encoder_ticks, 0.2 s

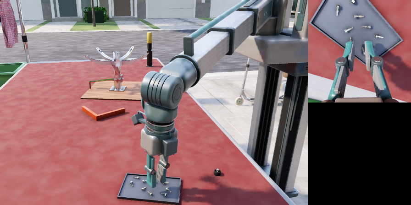R joints -46 80 216 218 -4 -80 -69, 667 625 44, 4 -4 -100, -90 -44 -2, 17. Torso joints 694. Base. Camera 783 1169 456, -19 -91 -36, -98 20 0
1520,2960,216,218,2007,1132,1265,17,694,0,0,2048

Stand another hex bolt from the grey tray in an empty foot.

1538,2953,223,224,2048,1147,1261,17,694,0,0,2048
